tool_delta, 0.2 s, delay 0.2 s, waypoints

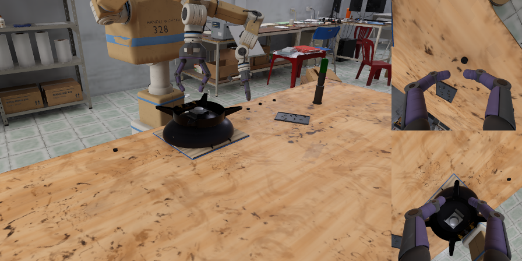R -15 305 973, -4 97 -22, -99 -1 16, 46, tips 0 -31 146, 0 31 147. L 259 494 1363, 15 90 -41, 13 40 91, 22, tips 0 20 130, 0 -19 131. Base. Camera 542, 0 43 90, 100 0 0

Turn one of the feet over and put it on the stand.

R500500500500500500501i500500500 L500499502537497418499i500500500 B500500501
